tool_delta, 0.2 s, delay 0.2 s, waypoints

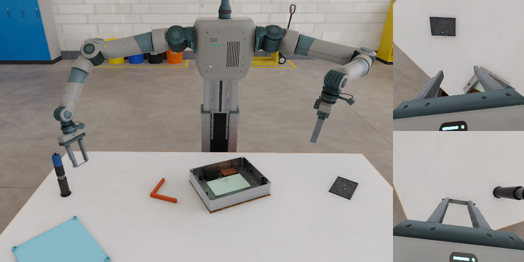R -599 826 1268, 17 98 -10, -45 -1 -89, 59. L 526 616 1153, -10 99 7, -48 1 -88, 96. Base. Camera 896, 0 46 89, 100 1 0

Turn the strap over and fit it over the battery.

R607468482498532496504 L453531478500491504501 B500500500
